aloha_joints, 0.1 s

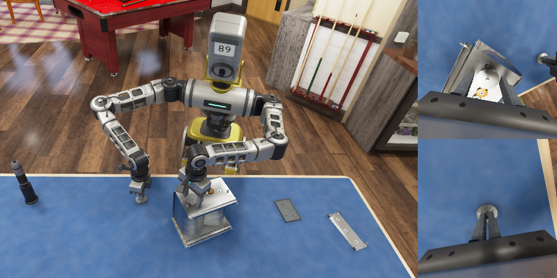R joints 79 56 -98 108 -101 76 -36, 409 -243 789, 0 0 -100, -100 1 0, 7. L joints 95 5 -89 68 -86 93 -151, 496 -17 949, 0 -1 -100, -56 -83 0, 56. Torso joints 356. Base. Camera 1137 60 1759, -77 -6 -63, -16 98 11
[1.663, 0.095, -1.549, 1.193, -1.501, 1.627, -2.634, 0.51, 1.382, 0.974, -1.716, 1.883, -1.768, 1.321, -0.621, 0.06, 0.356, 0.000, 0.000, 0.000]

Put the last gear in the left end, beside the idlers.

[1.672, 0.097, -1.544, 1.193, -1.495, 1.635, -2.636, 0.51, 1.398, 0.980, -1.706, 1.895, -1.754, 1.341, -0.620, 0.00, 0.356, 0.000, 0.000, 0.000]
